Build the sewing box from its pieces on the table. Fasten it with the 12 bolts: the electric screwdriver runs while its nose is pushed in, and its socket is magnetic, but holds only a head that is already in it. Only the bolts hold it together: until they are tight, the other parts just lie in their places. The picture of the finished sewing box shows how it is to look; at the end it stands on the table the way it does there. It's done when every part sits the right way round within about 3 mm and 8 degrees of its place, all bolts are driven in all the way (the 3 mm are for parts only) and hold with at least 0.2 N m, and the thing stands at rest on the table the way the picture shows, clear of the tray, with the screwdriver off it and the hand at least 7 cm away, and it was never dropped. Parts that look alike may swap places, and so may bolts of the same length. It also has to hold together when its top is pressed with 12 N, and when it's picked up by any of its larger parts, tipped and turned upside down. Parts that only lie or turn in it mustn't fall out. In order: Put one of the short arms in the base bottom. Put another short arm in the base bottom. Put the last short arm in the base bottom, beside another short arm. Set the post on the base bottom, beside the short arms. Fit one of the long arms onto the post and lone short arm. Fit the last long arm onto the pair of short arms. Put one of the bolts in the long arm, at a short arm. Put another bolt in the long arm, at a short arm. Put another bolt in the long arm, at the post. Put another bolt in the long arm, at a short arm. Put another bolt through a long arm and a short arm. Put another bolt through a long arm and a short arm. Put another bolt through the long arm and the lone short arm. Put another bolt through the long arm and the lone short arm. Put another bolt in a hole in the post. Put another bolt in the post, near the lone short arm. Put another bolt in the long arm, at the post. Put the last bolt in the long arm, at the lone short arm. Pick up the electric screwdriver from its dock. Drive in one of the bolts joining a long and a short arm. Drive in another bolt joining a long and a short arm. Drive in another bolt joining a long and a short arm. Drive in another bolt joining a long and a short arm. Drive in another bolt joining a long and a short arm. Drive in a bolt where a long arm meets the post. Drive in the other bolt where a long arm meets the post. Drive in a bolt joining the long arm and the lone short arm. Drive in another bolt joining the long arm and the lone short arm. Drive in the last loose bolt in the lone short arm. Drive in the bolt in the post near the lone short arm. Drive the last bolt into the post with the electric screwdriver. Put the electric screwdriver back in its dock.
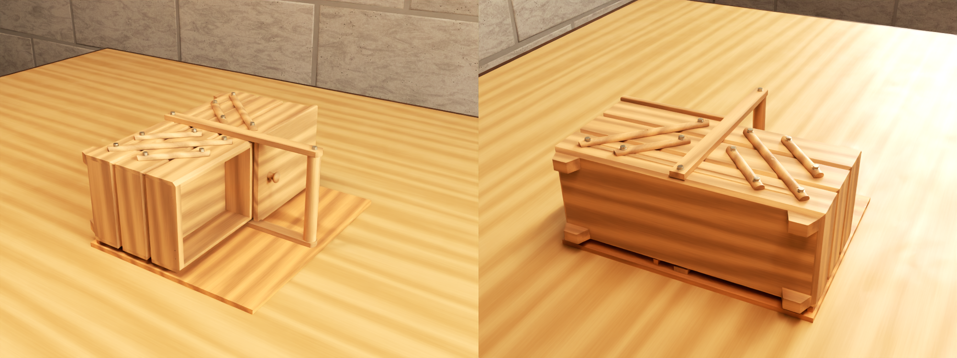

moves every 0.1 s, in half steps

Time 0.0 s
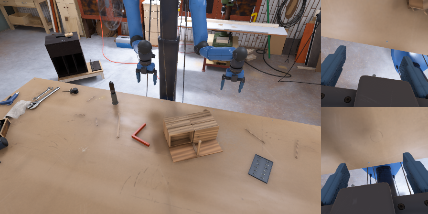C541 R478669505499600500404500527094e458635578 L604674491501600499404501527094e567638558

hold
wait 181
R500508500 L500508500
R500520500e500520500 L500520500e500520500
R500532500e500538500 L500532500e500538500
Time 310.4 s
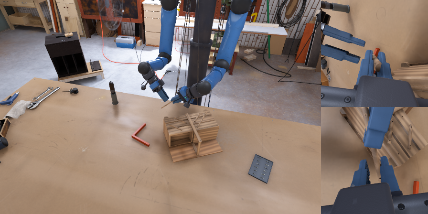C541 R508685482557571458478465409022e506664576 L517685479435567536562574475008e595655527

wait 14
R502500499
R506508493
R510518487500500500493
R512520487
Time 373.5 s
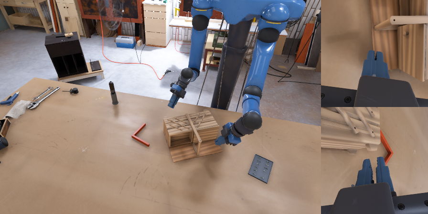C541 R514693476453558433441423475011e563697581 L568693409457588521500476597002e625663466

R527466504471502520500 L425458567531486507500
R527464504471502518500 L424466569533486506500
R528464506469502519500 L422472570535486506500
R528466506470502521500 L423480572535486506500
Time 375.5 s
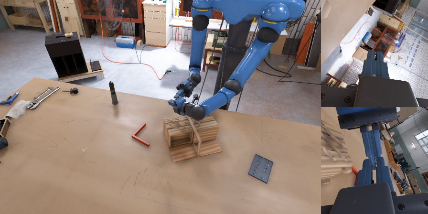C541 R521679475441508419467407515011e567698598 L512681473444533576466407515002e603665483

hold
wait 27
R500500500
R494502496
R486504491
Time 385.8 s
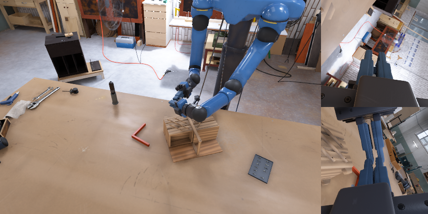C541 R520680474442510420464408514006e567698596 L514680468444534575466407516010e603663480

R496508478514500477500 L538496433480502510500
R493512471519500471500 L540504432473502513500
R494512470520500468500 L540510439469504515500
R494512470520498468500 L543514440467506513500
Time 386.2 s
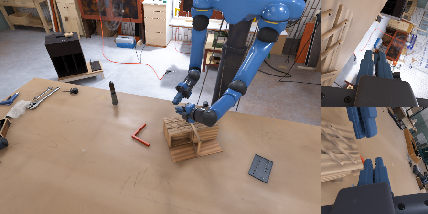C541 R519682468446532422446416503006e565698584 L523681454442542570475409534010e607661474

R494512470520498468500 L546514436467506513500
R494512470520500468500 L547512436467506513500
R495512472520500468500 L550514437466508512500
R493512473518500469500 L556516441467508509500
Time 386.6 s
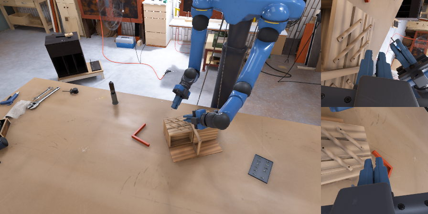C541 R517685461457555428427432491006e560695569 L534684440441554560486420558010e613660470

R493512473518500469500 L561514443466510507500
R493510473520500468500 L566516443465512505500
R495508472520498468500 L569518440465512505500
R495508472520498468500 L572524439467514505500
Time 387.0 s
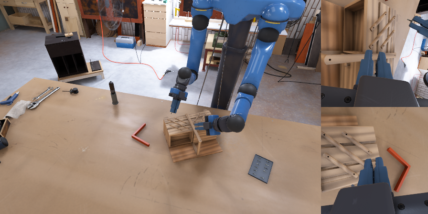C541 R516688455473573438414453482006e553688555 L548688427442565549495437578010e619661467

R496508474520500468500 L572528439467516503500
R496508474518500469500 L573532440467516503500
R495506472518500469500 L575536444468516502500
R495506472518498469500 L577540445468516500500
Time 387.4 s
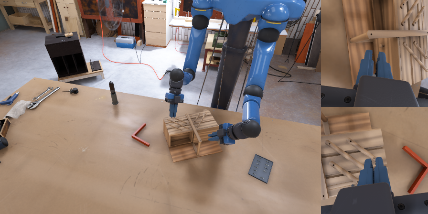C541 R515690449492586449405478477006e546679542 L565695414447575539507458591010e626661464

R496508474519500471500 L579544445468516500500
R498514479514500477500 L582548446470518499500
R498518486510500483500 L584548451473518496500
R498526494505500491500 L587546459474520493500
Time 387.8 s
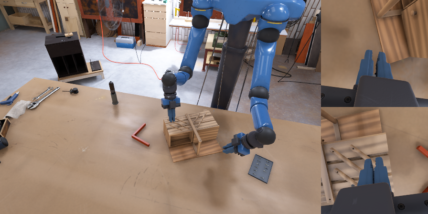C541 R514693444509591460403498475006e540670534 L583705402452584527519480596010e634662462

R499524498501500497500 L590546466475524493500
R500514500 L591546474477524492500
L593546480479524491500
L592544482483526490500
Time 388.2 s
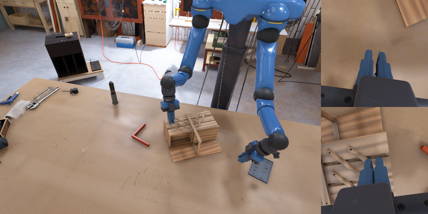C541 R514696444510591460403500475006e539671534 L604716396462590520536495593010e641664462

L587540485485526489500
L572540491488522492500
L552540496491516495500
L527536498496508495500
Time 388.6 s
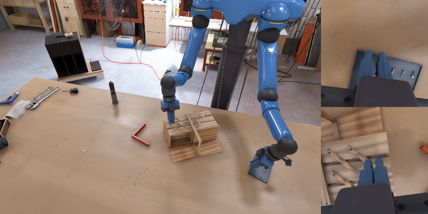C541 R514696443510591460403500475006e539671534 L620725393471594518551500586010e646665462

L510528498
L502514499
L500504500
L500500500498500501500
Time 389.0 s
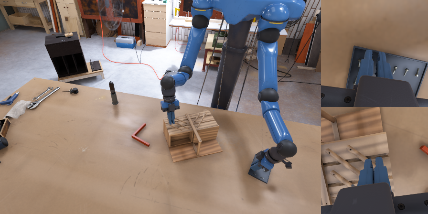C541 R514696443510591460403500475006e539671534 L621729393472594518552499585010e646665461

hold
hold
hold
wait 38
R501502502 L500502500500500500505
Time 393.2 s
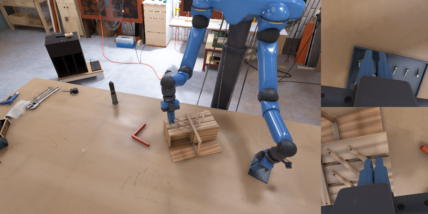C541 R514696443510591460403500475006e539671534 L621729393472594517552500585010e646665462

R499506503 L499508498500498500500
R498508501 L501514497500496500500
R500508500 L502514499500496500500
R501506502 L500510500500498500497
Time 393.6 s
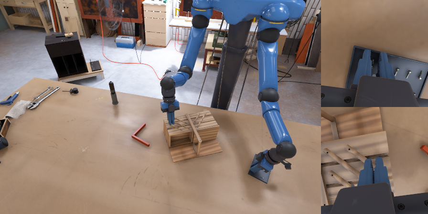C541 R514698444510591460403500475006e539671535 L621732393472594516550500586015e646665461

R501504502
R500504500
R500504500
R500504500
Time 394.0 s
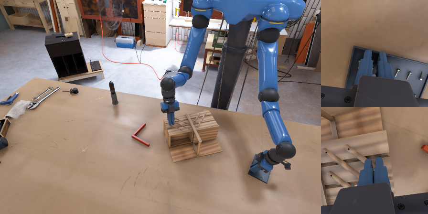C541 R514699444510591460403500475006e540671535 L621732393472594516550500586012e646664461

L500500500500500500488
hold
hold
hold
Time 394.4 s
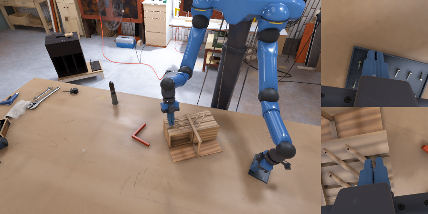C541 R514699444510591460403500475006e540671535 L621732393472594517550500586002e646664461

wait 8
L500498500
R502500499 L500484500
L498470501
R501502502 L498466501
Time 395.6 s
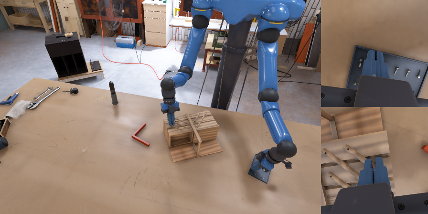C541 R514699443510591460403500475006e540671535 L621729393472595516550500587002e646665462

L500470500
R500502500 L500482500
R500502500
hold
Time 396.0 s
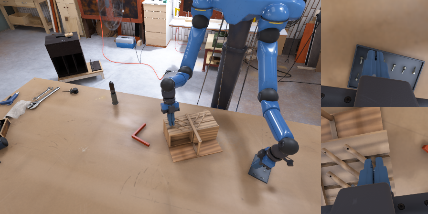C541 R514700444510591460403499475006e540672535 L621725393472594516550500586002e646665462

R500502500
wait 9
R500500500
R500496500
hold
R501500497
R502504499
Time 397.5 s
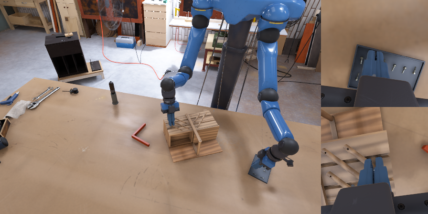C541 R514700443510591460403500475006e540671535 L621725393472594517550500586002e646665462

R500504500
R500506500
hold
hold
hold
L500500500
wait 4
R501504502
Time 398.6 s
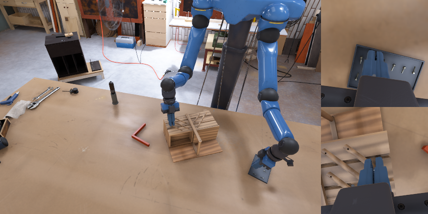C541 R514700443510591460403499475006e540671535 L621725393472594516550500586002e646665462

R501500502
R501498502
hold
R501502502
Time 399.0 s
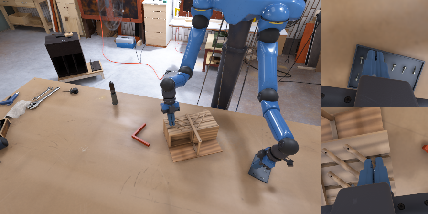C541 R514700444510591460403500475006e540672535 L621725393472594517550500586002e646665462

R501504502
hold
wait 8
R500504500
R498500501
